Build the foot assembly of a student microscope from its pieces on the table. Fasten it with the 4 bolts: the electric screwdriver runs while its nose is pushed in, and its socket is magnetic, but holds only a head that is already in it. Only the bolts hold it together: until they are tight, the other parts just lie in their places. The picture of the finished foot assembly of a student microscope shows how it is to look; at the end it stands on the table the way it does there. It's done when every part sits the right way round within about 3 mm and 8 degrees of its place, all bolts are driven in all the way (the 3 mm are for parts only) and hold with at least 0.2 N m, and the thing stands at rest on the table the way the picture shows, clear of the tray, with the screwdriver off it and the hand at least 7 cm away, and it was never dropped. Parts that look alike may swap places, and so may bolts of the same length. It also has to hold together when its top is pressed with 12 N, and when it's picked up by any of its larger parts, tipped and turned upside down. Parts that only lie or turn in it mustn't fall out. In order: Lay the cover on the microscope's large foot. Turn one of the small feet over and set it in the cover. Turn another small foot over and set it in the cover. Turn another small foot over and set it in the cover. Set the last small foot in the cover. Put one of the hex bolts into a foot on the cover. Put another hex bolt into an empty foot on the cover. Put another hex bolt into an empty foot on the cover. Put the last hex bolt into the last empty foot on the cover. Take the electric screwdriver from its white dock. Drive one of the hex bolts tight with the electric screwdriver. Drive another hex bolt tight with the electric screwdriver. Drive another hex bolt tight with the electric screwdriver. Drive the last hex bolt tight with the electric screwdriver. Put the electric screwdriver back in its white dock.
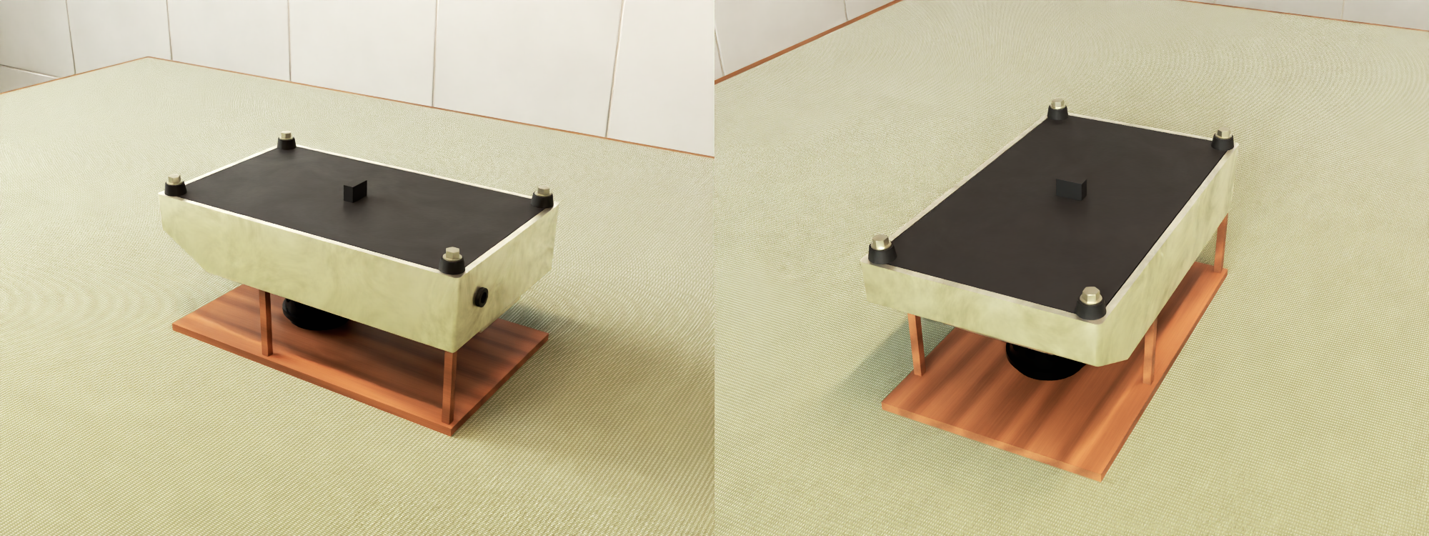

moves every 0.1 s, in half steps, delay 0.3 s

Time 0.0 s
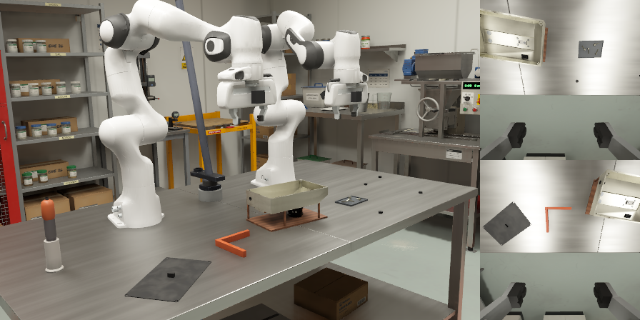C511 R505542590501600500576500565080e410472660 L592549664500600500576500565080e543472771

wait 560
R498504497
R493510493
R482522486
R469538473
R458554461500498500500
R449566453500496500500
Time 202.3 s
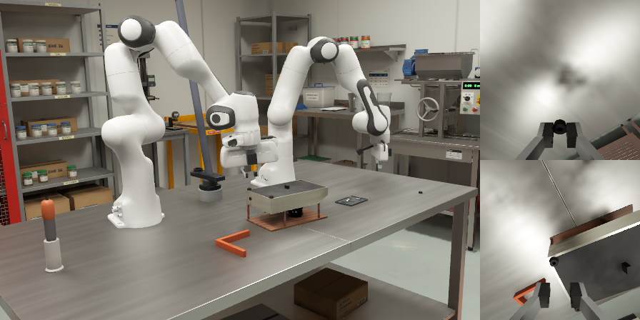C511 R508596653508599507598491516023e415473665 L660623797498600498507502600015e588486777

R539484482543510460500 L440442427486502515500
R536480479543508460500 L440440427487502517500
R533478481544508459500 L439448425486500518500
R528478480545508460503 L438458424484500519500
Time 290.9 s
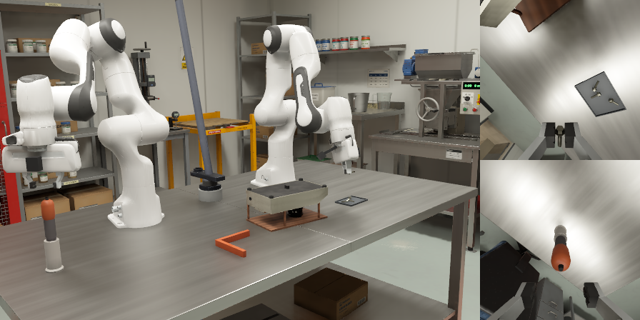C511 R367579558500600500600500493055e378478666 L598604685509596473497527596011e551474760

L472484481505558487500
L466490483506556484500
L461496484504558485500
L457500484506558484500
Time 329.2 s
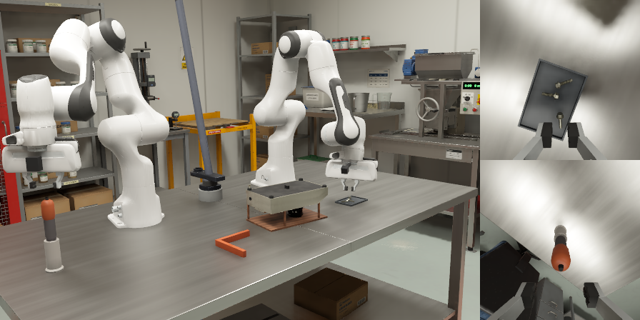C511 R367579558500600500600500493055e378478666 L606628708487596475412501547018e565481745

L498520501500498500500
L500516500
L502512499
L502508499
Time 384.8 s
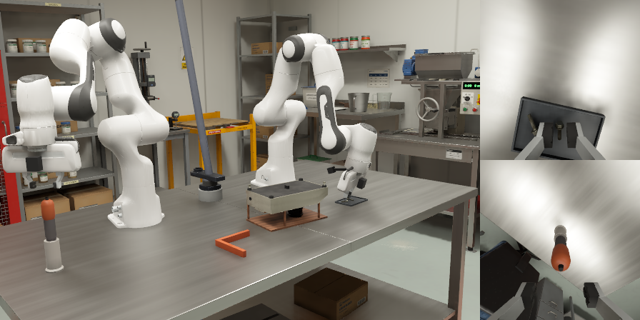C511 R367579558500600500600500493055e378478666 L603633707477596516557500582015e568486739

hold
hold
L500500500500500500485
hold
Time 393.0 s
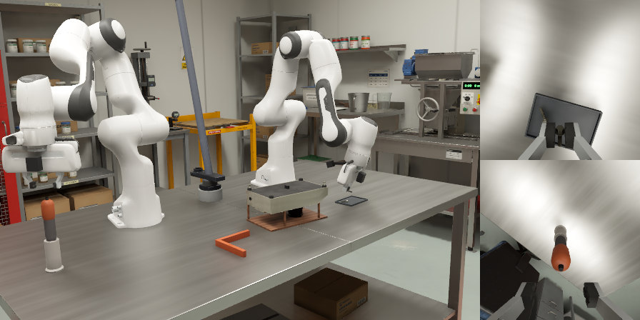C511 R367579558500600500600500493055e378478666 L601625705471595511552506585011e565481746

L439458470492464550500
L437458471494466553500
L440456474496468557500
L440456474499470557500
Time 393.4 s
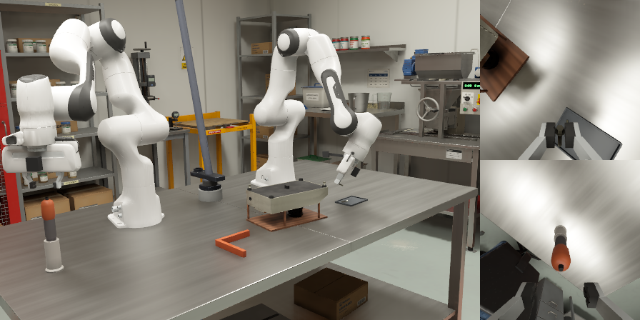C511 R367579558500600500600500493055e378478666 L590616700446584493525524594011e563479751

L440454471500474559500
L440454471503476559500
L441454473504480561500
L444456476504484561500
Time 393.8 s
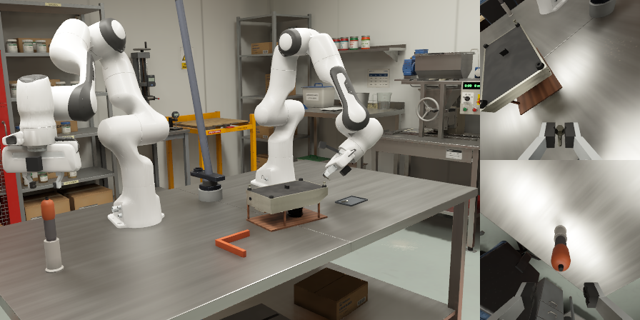C511 R367579558500600500600500493055e378478666 L577607694422558475492530595011e565479752

L444458476504486561500
L450470479504490556500
L457482481503494549500
L471500487504496536500
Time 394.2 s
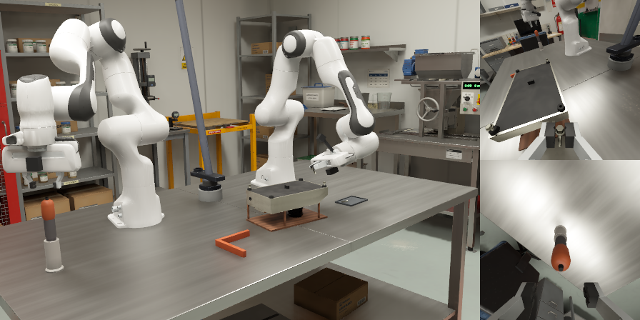C511 R367579558500600500600500493055e378478666 L564598688410523463467518593011e569481748

L481516491502498523500
L489522495501498512500
L496520498e508518477
L499512498
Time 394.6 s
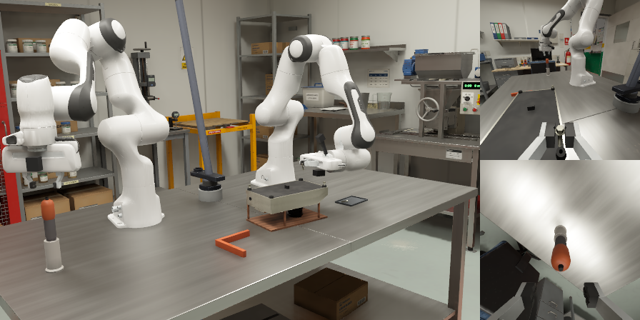C511 R367579558500600500600500493055e378478666 L556593685409495459459504591011e575487741

hold
hold
hold
hold
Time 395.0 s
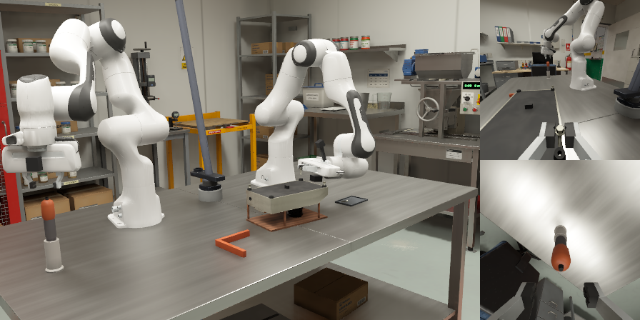C511 R367579558500600500600500493055e378478666 L554597684410488458458501591011e577491737

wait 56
L500502500
L500504500
L500508500
L500510500503500500500
L500510500
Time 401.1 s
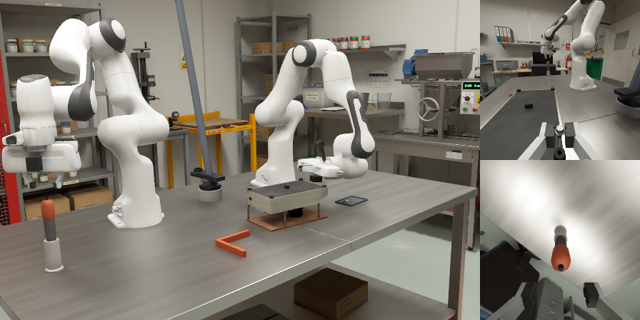C511 R367579558500600500600500493055e378478666 L554597684410488458458501591011e577491736

L499508498502500499500
L500506500
L502504499
L502504499
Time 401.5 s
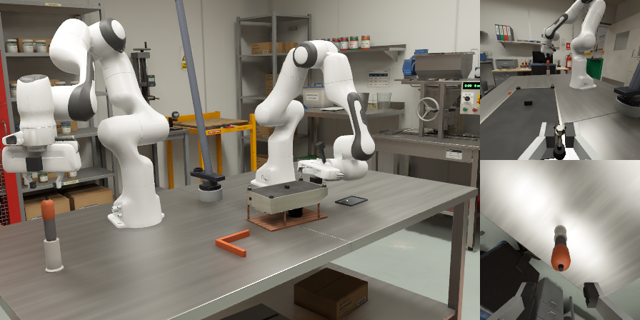C511 R367579558500600500600500493055e378478666 L554599684410489458458499591011e578492735

L500504500
L500504500
L500504500
L500506500
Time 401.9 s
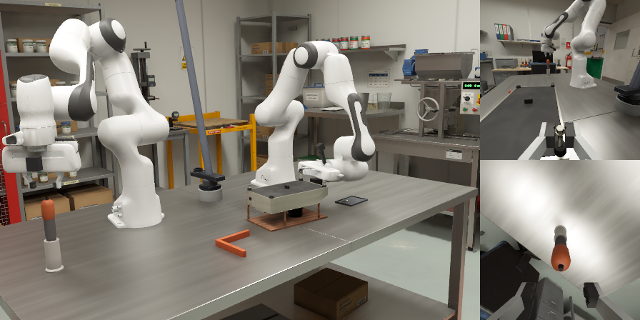C511 R367579558500600500600500493055e378478666 L554601683410489458458499591011e579493735

hold
L500504500
L500506500
L500508500
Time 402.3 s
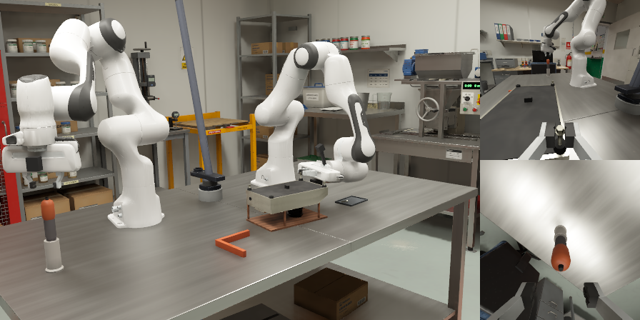C511 R367579558500600500600500493055e378478666 L554602683410489458458500591011e579494734

L500506500
L500506500
L498508501
L498508501
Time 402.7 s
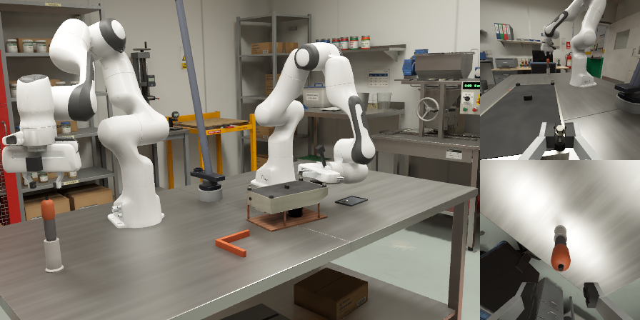C511 R367579558500600500600500493055e378478666 L554603683410489458458499591011e580495733

hold
L501502502
L500502500
L500502500
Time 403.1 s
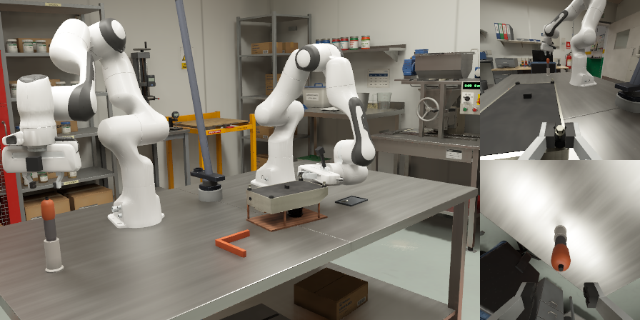C511 R367579558500600500600500493055e378478666 L554604684410489458458499591011e580496733

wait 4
L500502500500500500514
L500502500500500500507
hold
hold
hold
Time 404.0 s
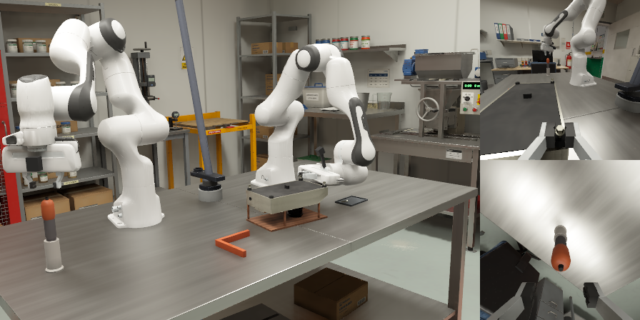C511 R367579558500600500600500493055e378478666 L554604684410489458458499591011e581496733

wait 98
L500496500
L500492500
L501484502
L504474502
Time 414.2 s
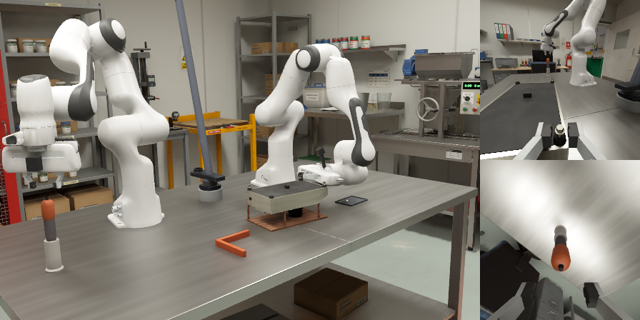C511 R367579558500600500600500493055e378478666 L554604684410489458458499591018e581496732

L507464503
L507458503
L510458503497500495500
L513460505490500490500
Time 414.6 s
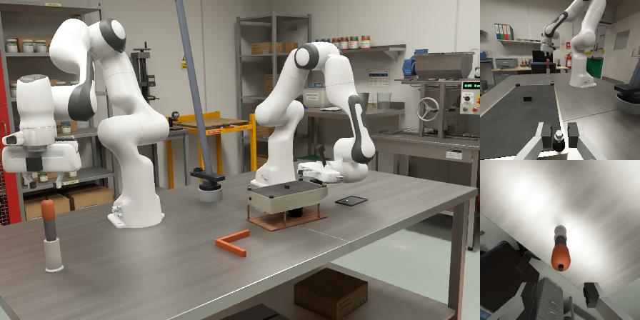C511 R367579558500600500600500493055e378478666 L554601684410489458458499591018e579494735

L519466506482498481500
L520474508473498473500
L523480505466500463500
L526484506463502458500
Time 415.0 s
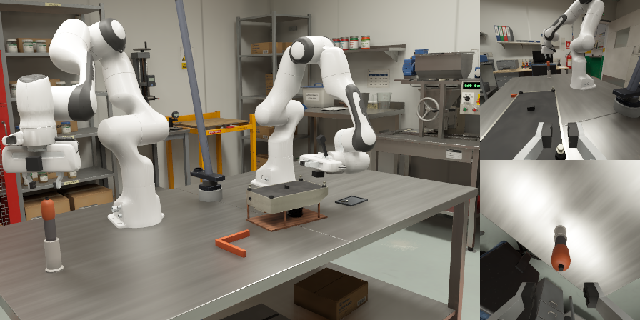C511 R367579558500600500600500493055e378478666 L556592685410491458458504591018e575487741

L529484506461504456500
L529486509461506456500
L529486506461508456500
L526490506461512456500
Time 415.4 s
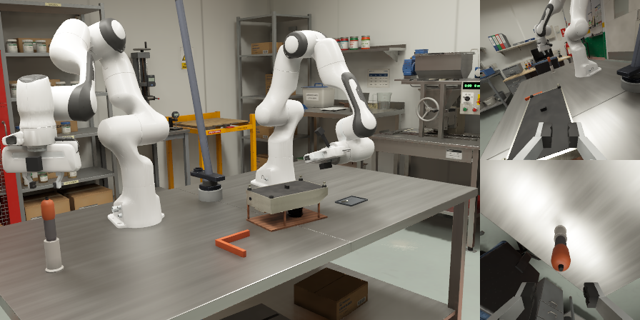C511 R367579558500600500600500493055e378478666 L561588686409504458462535586018e569481750

L523494505461514456500
L521498505461516456500
L519500506463518458500
L519502506464520457500
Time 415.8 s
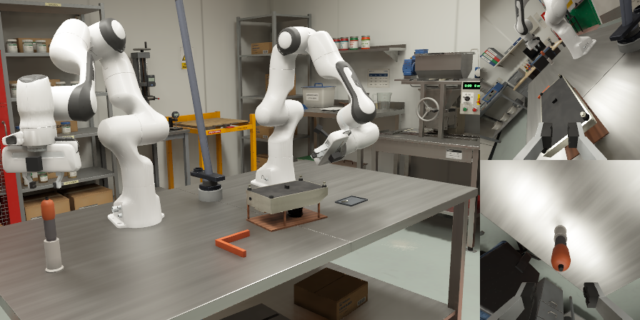C511 R367579558500600500600500493055e378478666 L567585688411522460484567572018e563477757

L519504506465522458500
L519502506465524458500
L519502506466526460500
L518500504468528459500
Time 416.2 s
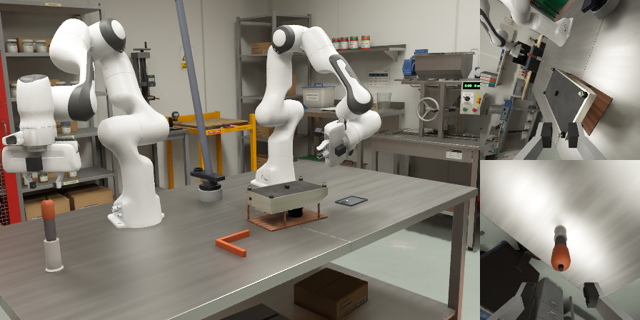C511 R367579558500600500600500493055e378478666 L571585689416539462517585550018e558475763

L518502504469530460500
L521502505469532460500
L521502505472534461500
L520500503473536463500
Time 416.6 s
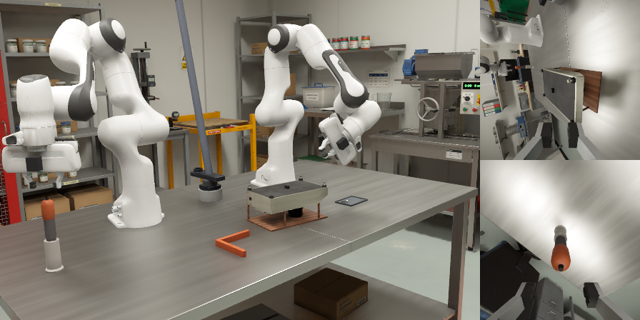C511 R367579558500600500600500493055e378478666 L575585691423554466550584521018e553473767

L521502505476538463500
L522504506476540463500
L521502505477542465500
L519502506480544465500
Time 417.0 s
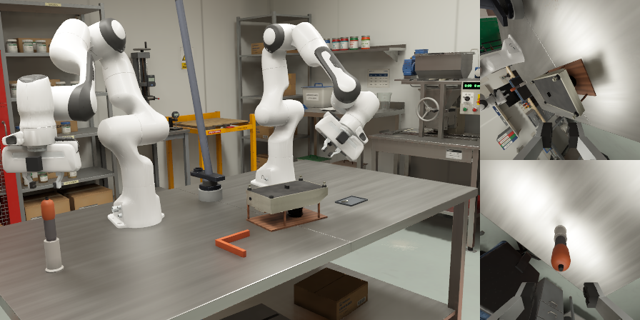C511 R367579558500600500600500493055e378478666 L580586692433568471573567488018e550473771

L519500506480544465500
L519500506481546467500
L521504505485548469500
L521508505488548469500
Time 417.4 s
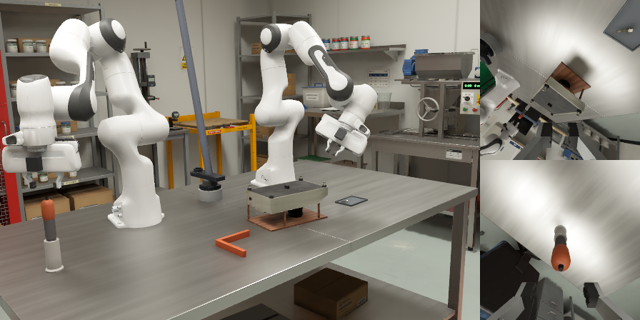C511 R367579558500600500600500493055e378478666 L584586693445580478579541454018e547472773

L522520506488548469500
L525536507491550470500
L526558506493552473500
L526576506496552473500
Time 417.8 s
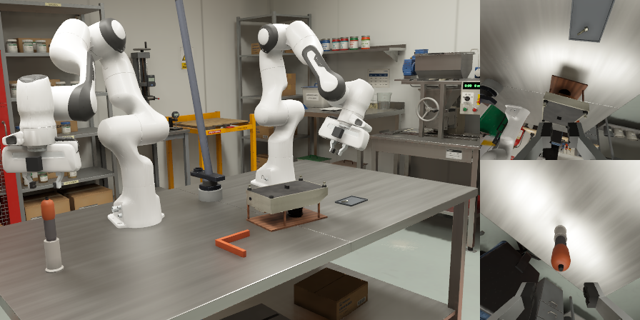C511 R367579558500600500600500493055e378478666 L589587694459590484564516425018e545472775

L529588509496552473500
L530592508499552474500
L529590509500550476500
L521588509502544479500
